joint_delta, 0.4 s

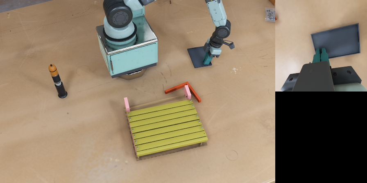R joints -85 63 -16 96 23 38 157, 133 392 18, -5 -24 -97, -98 20 0, 7. Camera 1105 -281 1219, -60 17 -78, 33 94 -5

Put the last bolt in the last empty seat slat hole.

R500500500500500500500497
